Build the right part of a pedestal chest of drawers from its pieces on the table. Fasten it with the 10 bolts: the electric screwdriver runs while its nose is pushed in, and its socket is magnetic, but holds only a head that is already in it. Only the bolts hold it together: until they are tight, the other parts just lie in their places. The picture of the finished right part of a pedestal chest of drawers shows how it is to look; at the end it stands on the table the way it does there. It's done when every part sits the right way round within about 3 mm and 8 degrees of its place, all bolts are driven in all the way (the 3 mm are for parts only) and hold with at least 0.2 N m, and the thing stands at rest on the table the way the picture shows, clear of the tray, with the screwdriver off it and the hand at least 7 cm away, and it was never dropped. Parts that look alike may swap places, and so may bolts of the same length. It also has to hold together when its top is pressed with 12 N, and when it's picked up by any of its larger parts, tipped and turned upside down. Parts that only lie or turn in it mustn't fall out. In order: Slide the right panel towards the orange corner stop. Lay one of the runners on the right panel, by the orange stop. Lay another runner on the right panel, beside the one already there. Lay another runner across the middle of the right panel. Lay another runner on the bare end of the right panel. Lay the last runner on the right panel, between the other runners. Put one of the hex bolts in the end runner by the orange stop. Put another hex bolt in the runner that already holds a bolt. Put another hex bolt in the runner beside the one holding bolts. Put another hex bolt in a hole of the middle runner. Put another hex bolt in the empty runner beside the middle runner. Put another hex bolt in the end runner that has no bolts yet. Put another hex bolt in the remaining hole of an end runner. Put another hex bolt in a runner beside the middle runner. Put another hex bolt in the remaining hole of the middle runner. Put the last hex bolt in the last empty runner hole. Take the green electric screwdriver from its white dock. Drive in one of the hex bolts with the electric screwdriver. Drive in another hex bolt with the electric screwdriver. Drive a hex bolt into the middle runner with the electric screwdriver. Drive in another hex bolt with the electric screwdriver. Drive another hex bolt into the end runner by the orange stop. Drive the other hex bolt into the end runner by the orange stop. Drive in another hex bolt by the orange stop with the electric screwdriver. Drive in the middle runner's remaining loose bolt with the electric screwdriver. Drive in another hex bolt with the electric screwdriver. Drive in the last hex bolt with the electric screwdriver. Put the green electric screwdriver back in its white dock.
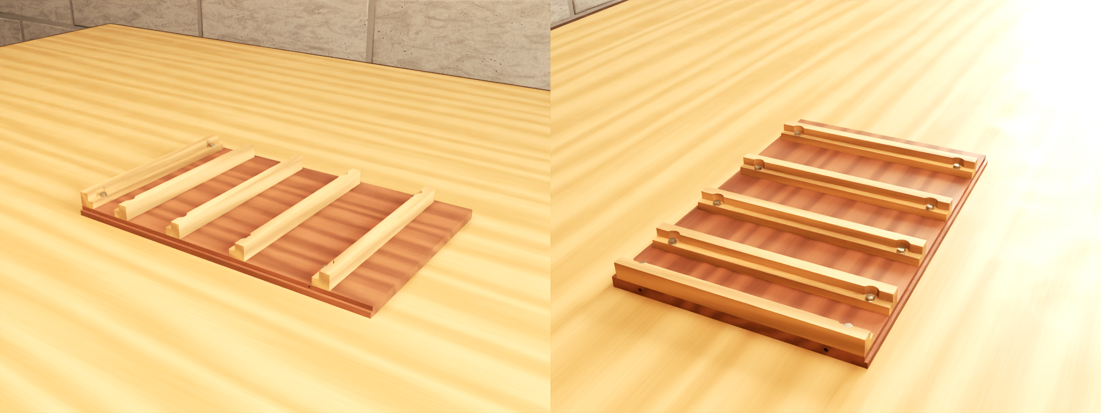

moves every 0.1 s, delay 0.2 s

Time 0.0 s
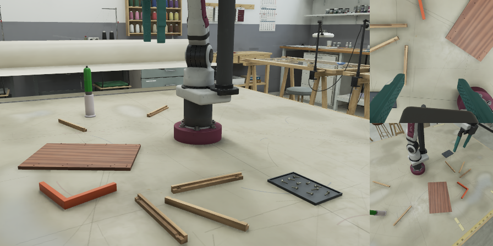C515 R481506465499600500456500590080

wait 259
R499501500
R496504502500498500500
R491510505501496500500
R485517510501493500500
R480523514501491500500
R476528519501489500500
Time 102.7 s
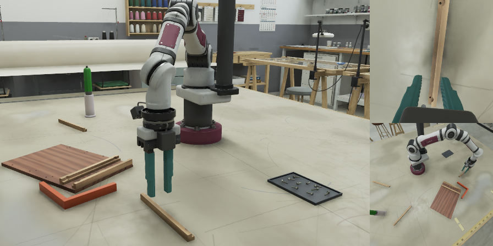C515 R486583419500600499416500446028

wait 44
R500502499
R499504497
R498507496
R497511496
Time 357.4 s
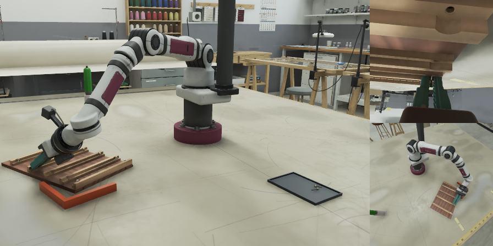C515 R401586466431557545445500416006

R500503500
R500500500
hold
hold
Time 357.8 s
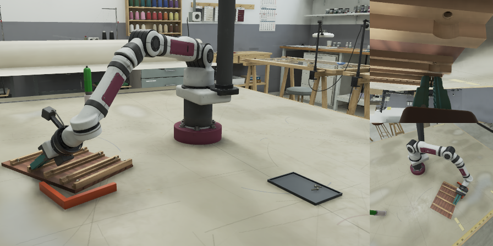C515 R401586466431556546445500417006

hold
hold
hold
hold
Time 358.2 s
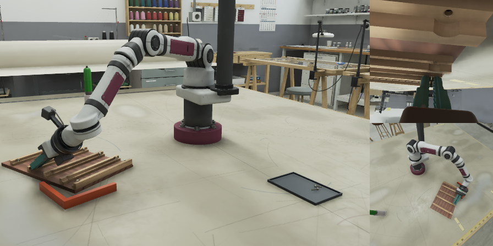C515 R401586466431557545445500416006

hold
hold
hold
hold
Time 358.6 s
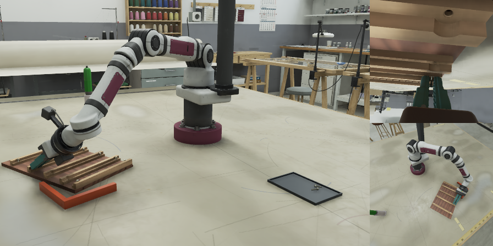C515 R401586466431557545445500416006

hold
hold
R500499500
hold
R501500500
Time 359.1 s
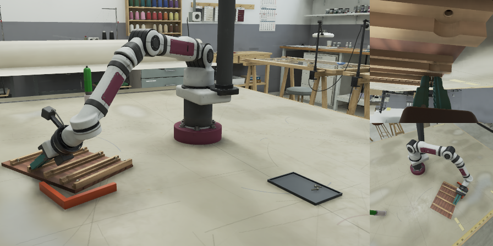C515 R401586466431557545445500416006

hold
R500501500
hold
R500501500
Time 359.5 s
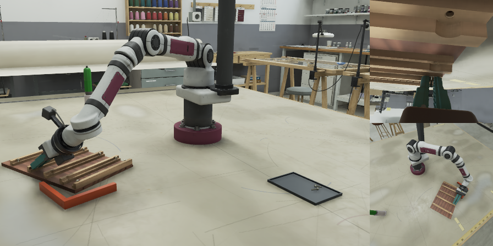C515 R401586466431557545445500416006

R500502500
R500503500
R500503501
R500502501
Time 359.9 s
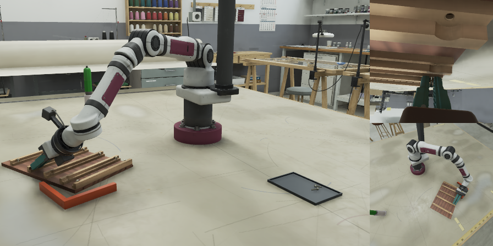C515 R401587466431557545445500416006

hold
R500501500
hold
hold
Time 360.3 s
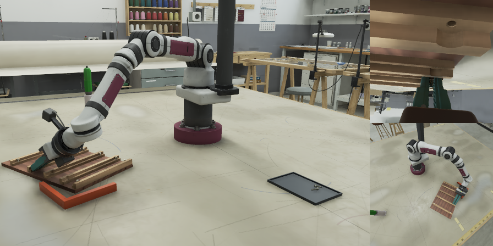C515 R401587466431556545445500416006

hold
hold
hold
hold
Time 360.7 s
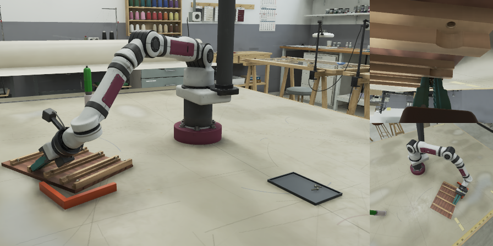C515 R401587466431556545445500416006

hold
hold
hold
hold
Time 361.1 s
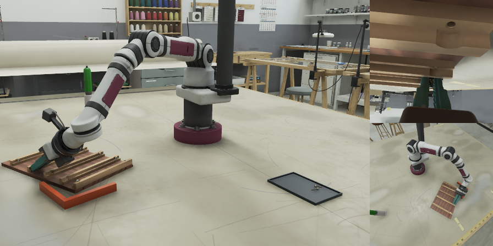C515 R401587466431556545445500416006

hold
hold
hold
hold
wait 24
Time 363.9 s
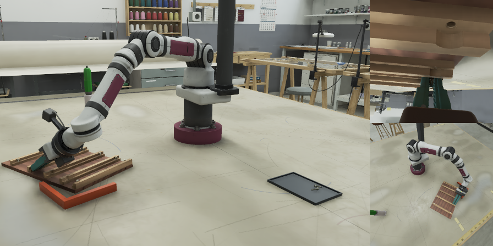C515 R401587466431556545445500416006

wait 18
R500501500500500500514
R500501500500500500506
hold
R499500500
hold
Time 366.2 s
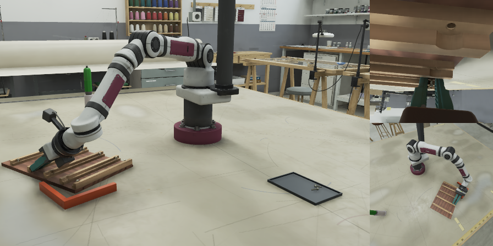C515 R401587466431556545445500416018

R499497500
R500493500
R503489500499500499500
R508487499498501499511
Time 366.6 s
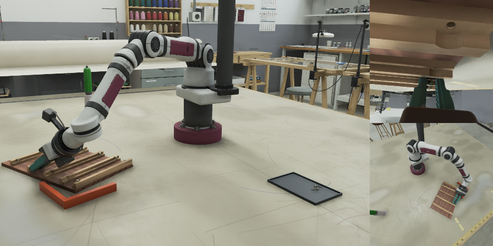C515 R401587466431556545445500416012

R519487497497502499500
R529488496495503498500
R539493495493503497500
R547498494492504496500
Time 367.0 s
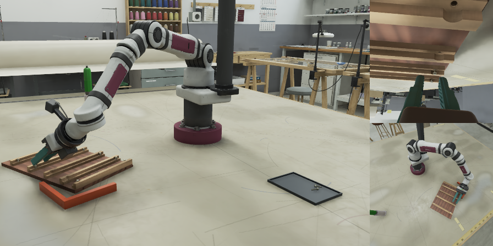C515 R405582465432559544444498417023

R550499492492506496500
R549499491492506496500
R552499493491506495500
R555499494491506495500
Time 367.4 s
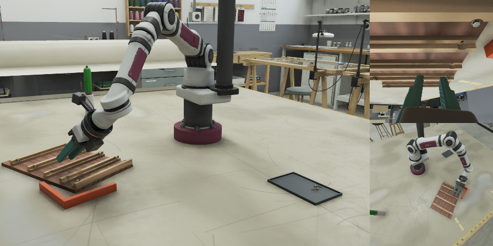C515 R427580462438567540439490422023

R554501494492506495500
R553504494492507495500
R552505493492507495500
R550504492492506494500
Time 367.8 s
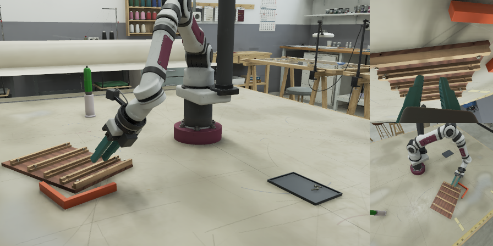C515 R447579460444575535433485427023

R550503491492506494500
R552503492492507494500
R552501492493507494500
R552499491493507494500
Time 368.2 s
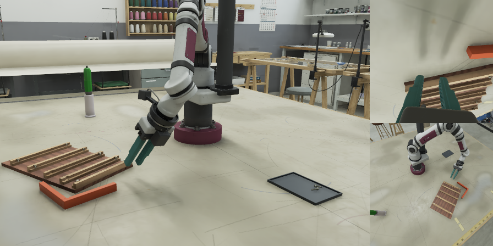C515 R472581456453583529425480437023

R552498491492507494500
R552499491493507494500
R552500491493507494500
R552501491493507494500
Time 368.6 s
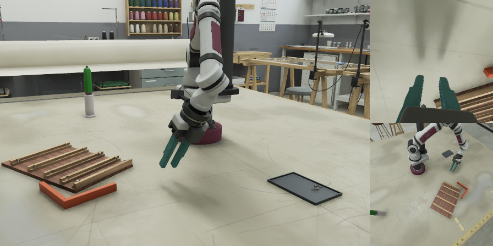C515 R492581453461589524419479445023

R552501491493507493500
R553501491493507493500
R553501491494507493500
R552501492494507493500
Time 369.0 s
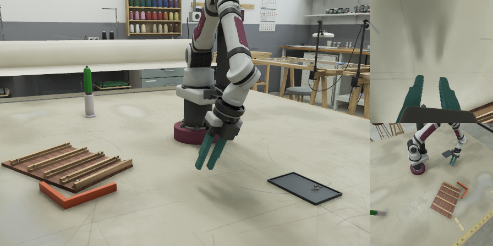C515 R514581450470594519412481456023

R552501492494507493500
R552501492494507493500
R553501492494508492500
R553501492494508492500
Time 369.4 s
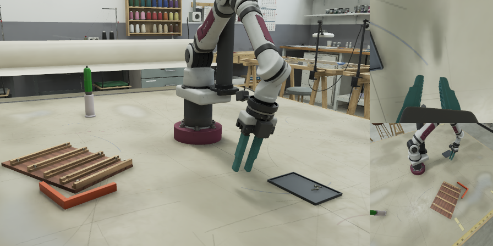C515 R540581446481597512406486468023

R553500491494507492500
R552499490494507493500
R547503492495506493500
R540507495496505494500
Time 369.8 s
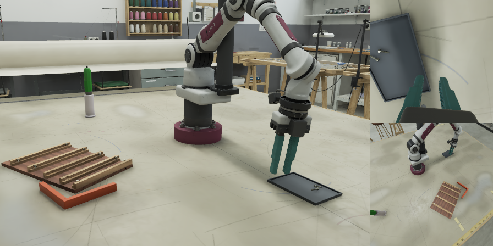C515 R562581443492600505402493480023

R529511497497504495500
R517513497498502496500
R508512499
R503509500
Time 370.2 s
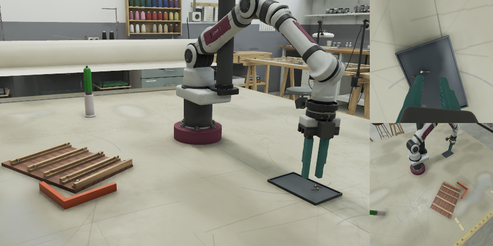C515 R577584441498600501401498487023

R500505500
hold
hold
hold
